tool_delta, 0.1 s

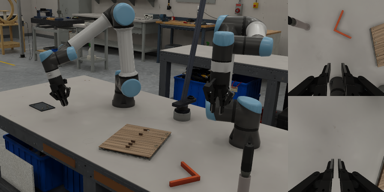R -436 602 1821, 33 94 -4, 92 -32 -22, 10. L 304 427 1272, 0 100 -2, -75 1 66, 28. Camera 698, 1 29 96, 100 -3 0

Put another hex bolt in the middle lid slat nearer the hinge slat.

R521456489509499523500 L500500500
